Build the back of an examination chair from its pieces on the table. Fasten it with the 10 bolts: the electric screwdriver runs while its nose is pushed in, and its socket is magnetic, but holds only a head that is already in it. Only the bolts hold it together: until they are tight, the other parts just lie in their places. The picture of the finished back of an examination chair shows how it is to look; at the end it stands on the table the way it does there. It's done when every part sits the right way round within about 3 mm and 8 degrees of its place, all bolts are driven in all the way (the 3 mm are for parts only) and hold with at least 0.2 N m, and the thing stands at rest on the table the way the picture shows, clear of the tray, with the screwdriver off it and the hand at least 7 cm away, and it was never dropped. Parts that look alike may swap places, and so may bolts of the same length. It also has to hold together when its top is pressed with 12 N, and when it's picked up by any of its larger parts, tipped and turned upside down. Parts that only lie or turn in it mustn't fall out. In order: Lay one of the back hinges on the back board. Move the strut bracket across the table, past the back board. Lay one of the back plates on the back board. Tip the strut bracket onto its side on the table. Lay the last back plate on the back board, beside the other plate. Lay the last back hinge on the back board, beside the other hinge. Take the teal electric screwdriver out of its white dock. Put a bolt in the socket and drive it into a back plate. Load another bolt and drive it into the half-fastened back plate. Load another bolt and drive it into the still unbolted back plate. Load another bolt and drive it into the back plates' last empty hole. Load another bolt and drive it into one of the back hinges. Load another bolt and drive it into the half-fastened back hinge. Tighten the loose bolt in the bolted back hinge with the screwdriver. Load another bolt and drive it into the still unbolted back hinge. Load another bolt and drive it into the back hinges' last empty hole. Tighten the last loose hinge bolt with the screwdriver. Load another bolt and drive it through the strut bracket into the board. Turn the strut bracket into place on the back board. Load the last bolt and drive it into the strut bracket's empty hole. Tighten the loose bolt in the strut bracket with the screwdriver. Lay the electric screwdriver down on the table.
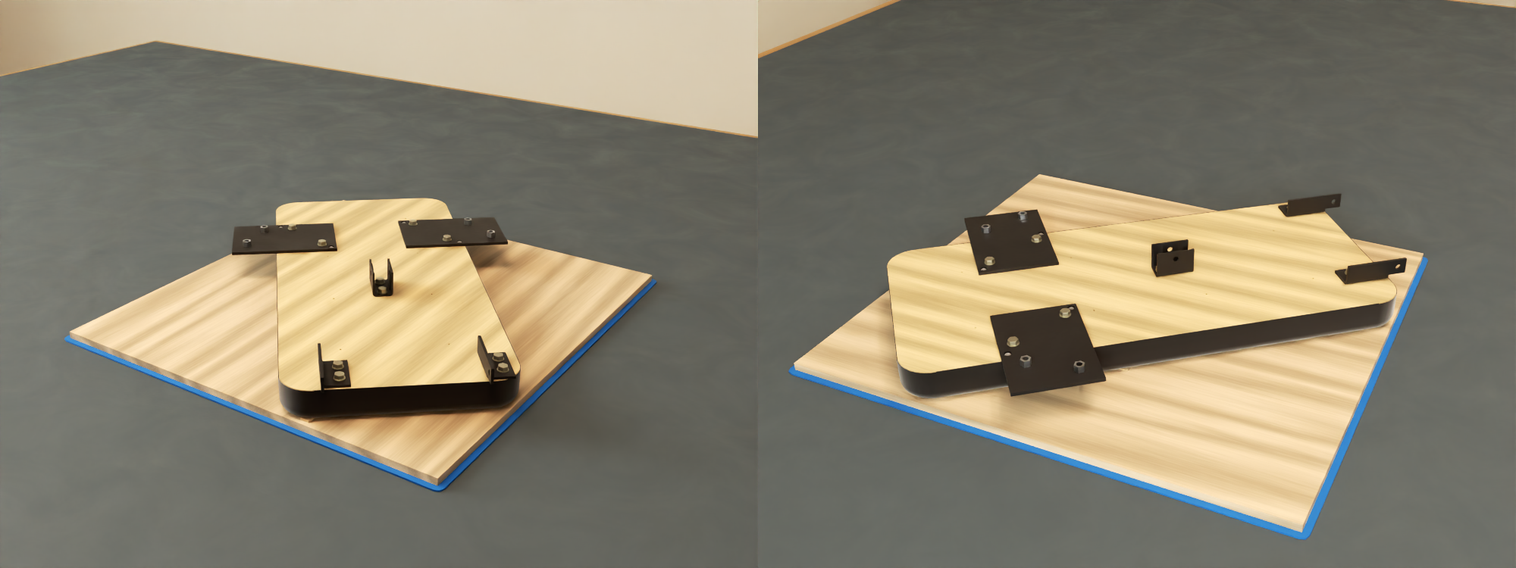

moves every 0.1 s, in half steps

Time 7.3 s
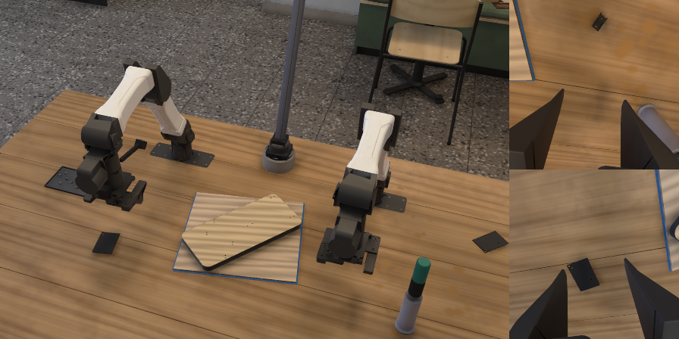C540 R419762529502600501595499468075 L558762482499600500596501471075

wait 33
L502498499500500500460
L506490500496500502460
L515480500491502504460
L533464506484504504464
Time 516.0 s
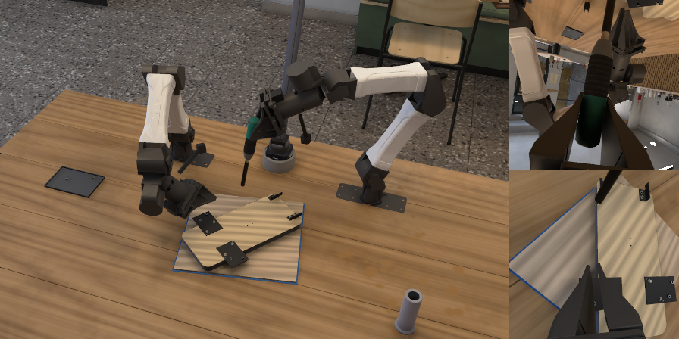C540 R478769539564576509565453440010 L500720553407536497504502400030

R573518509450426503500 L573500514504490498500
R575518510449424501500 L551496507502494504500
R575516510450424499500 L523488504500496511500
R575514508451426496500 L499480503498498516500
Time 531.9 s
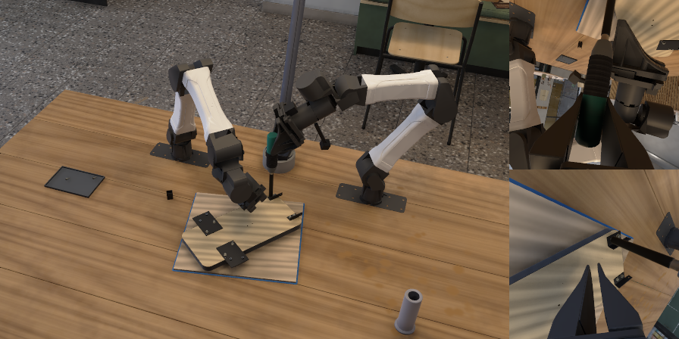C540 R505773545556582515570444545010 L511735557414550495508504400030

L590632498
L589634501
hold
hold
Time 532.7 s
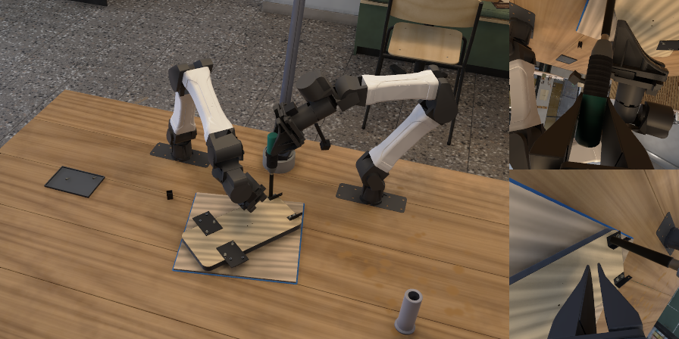C540 R505773545556582515570444545010 L511735557413550495508504400030

hold
L588632503
hold
L589634501
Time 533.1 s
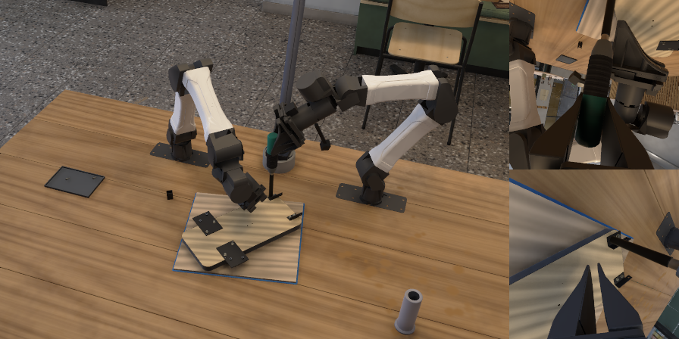C540 R505773545556582515570444545010 L511736557414550495508504400030

hold
hold
hold
hold
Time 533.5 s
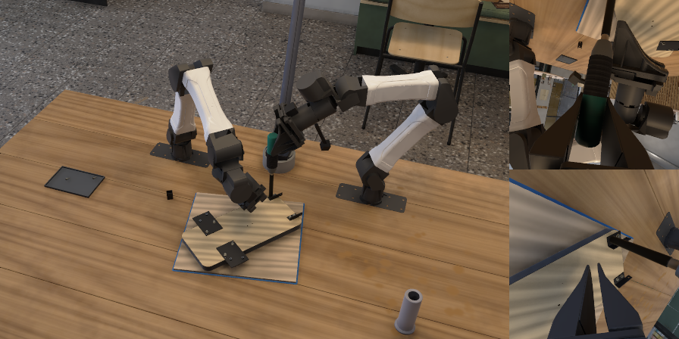C540 R505773545556582515570444545010 L511736557414550495508504400030

hold
hold
hold
hold
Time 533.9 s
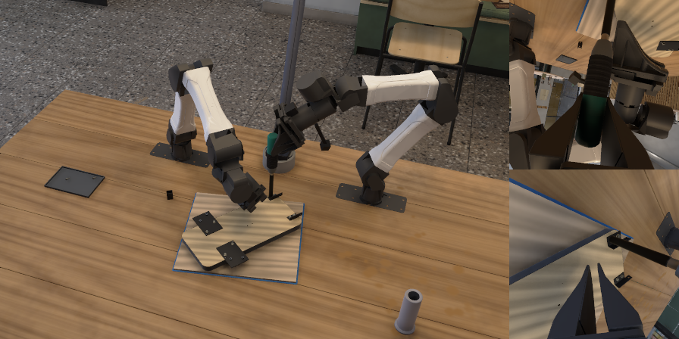C540 R505773545556582515570444545010 L511736557414550495508504400030

hold
hold
hold
hold
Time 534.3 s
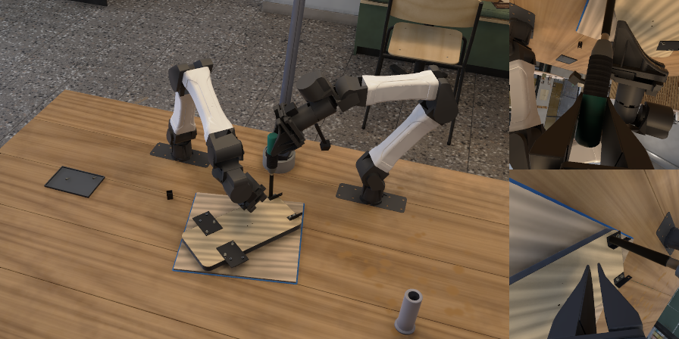C540 R505773545556582515570444545010 L511736557414550495508504400030

hold
hold
hold
hold
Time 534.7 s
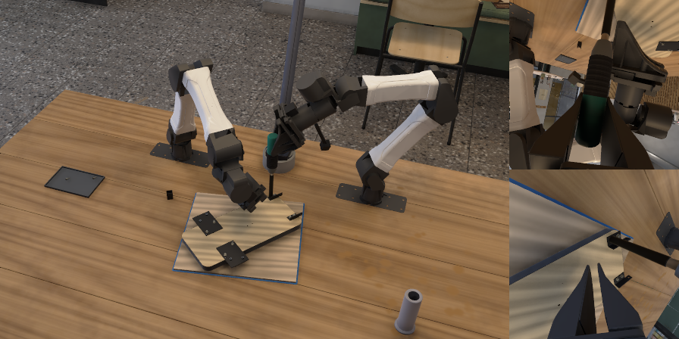C540 R505773545556582515570444545010 L511736557414550495509504400030

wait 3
L578618501500500442500
L554582500499500460500
L529546497497500477500
L506508493498498494500
L491482495496500506500
L488480496497500508500
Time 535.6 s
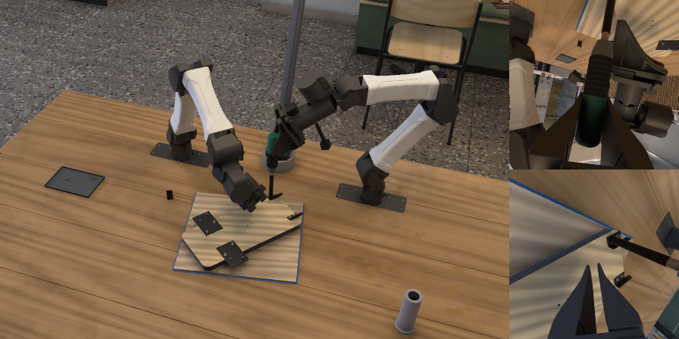C540 R505773545556582515570444545010 L511734556412547493509503400030

L488482498
hold
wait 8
L486472497497500510500
L484458498497500514500
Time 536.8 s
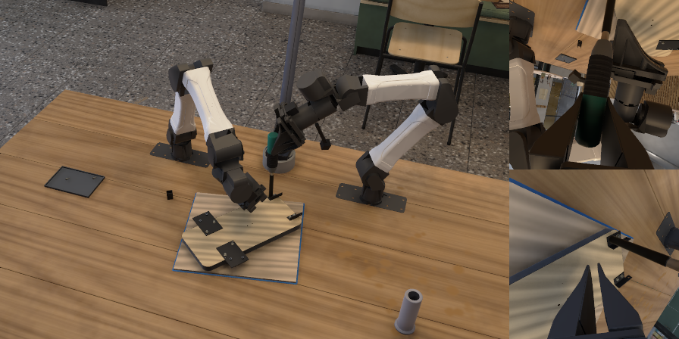C540 R505773545556582515570444545010 L510733556412548493509503400030

L483440500498502516500
L485422500
L496410506499502520500
L509412511
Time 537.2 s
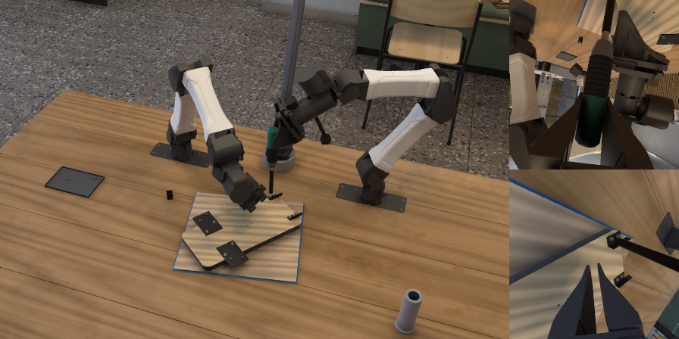C540 R505773545556582515570444545010 L511728556412547494509503400030

L512442513499502520500
L507470508500502515500
L499480503
L492484501500500515500
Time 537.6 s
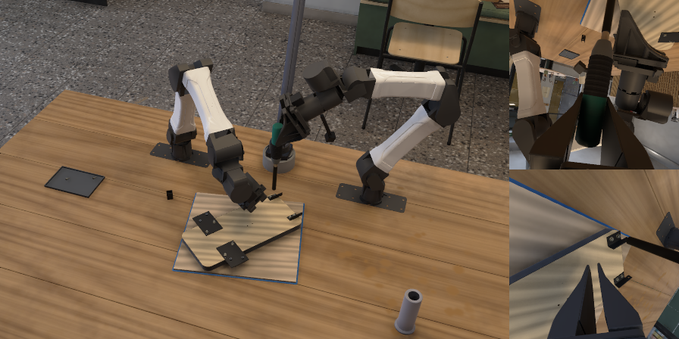C540 R505773545556582515570444545010 L513728557412546494508503400030

L487482499
L487478499
L486474502
L486468502
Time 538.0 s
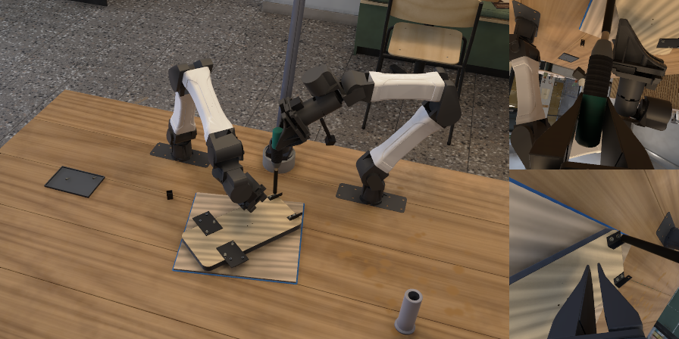C540 R505773545556582515570444545010 L514731557412547494508503400030

hold
L486462502
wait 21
L485462500
L482466499500500515500
L480472499499500513500
L478474500498500512500
